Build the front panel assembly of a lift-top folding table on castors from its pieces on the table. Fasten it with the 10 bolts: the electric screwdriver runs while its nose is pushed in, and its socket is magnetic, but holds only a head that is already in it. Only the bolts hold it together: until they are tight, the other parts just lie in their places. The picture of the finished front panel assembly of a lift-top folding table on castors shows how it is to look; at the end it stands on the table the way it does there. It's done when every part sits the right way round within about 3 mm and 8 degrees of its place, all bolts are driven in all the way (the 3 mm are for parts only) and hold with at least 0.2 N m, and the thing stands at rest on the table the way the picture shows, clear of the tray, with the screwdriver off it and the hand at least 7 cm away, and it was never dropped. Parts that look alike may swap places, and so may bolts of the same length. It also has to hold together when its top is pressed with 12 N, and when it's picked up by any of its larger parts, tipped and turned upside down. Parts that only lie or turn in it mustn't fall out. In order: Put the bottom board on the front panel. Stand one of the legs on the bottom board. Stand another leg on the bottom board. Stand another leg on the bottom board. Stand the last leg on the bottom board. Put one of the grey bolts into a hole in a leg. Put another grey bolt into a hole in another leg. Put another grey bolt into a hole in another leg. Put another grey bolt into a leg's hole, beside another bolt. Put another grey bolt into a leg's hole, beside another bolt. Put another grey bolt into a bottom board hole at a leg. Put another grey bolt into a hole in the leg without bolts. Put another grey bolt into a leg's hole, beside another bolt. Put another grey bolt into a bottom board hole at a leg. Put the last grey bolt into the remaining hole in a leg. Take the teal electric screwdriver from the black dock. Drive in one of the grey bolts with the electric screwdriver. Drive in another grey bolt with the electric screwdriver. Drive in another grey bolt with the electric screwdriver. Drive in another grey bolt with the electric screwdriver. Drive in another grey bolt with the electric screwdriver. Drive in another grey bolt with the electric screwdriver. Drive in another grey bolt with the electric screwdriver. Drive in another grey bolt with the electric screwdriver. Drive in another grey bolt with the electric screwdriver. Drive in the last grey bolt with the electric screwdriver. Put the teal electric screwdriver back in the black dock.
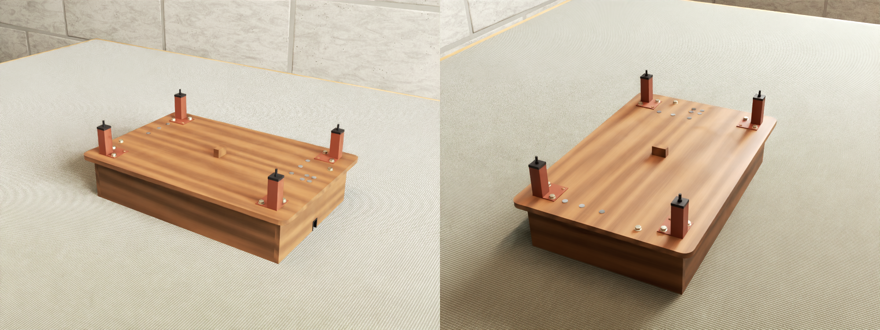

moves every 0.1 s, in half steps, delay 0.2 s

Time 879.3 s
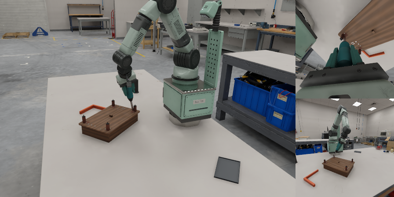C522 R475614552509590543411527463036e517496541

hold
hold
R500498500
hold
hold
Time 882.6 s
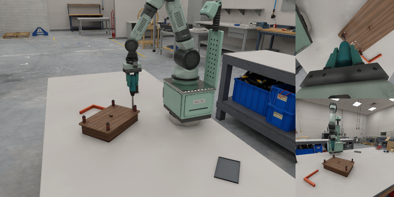C522 R479609569500600500410500457036e526484570

R500500500
R500504500
R500504500
R499504498
R499508498
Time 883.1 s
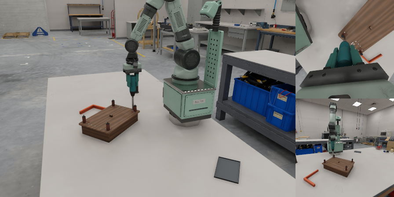C522 R479609569500600500410500457036e525484570

R500508500
hold
hold
hold
hold
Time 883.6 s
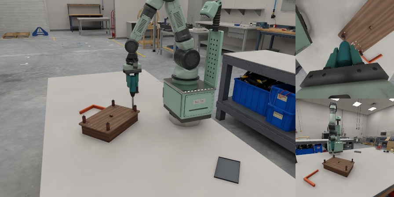C522 R479610569500600500410500457036e525484570

R499506498
hold
hold
hold
R500506500
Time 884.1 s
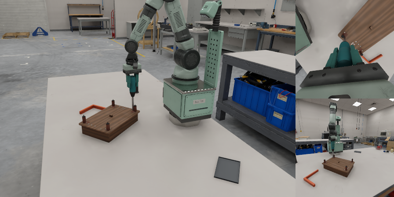C522 R479610569500600501410501457036e524484570

hold
hold
hold
hold
hold
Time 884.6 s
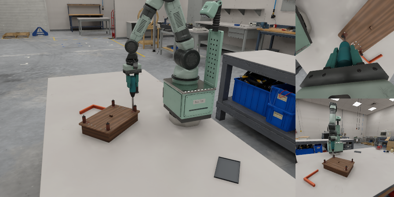C522 R479610569500600500410501457036e524484570

R500506500
hold
hold
hold
R499506498
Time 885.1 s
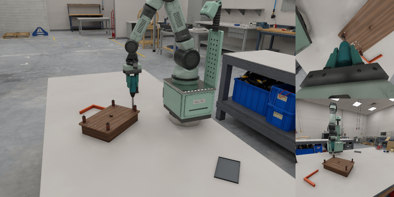C522 R479611569500600500410500457036e524484570

hold
hold
hold
R500506500
hold
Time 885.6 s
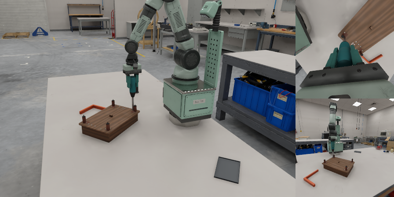C522 R479611569500600501410501457036e524484570

hold
hold
hold
hold
R500506500
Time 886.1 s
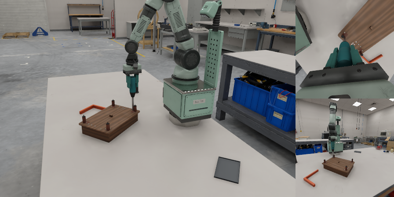C522 R479611569500600500410500457036e524484570

hold
R499506498
hold
hold
R500506500
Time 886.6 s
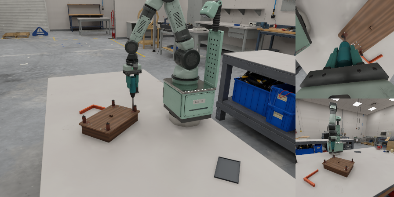C522 R479611569500600501410501457036e523484570

hold
hold
hold
hold
R500506500
